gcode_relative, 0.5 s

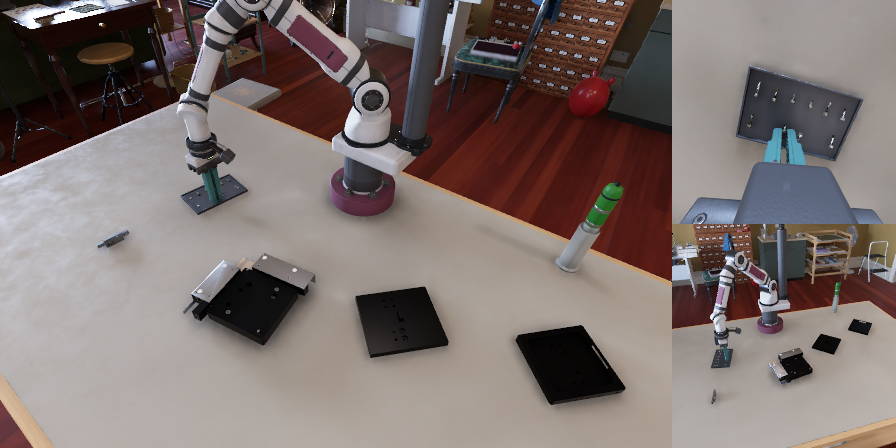R 252 -291 15, 0 0 -100, -100 1 0, 6. Camera 693 424 652, -59 -43 -68, -60 80 1

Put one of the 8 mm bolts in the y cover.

G91 G1 X14.8 Y17.0 Z39.4 A3.4 B-0.9 C-1.6 S0.2
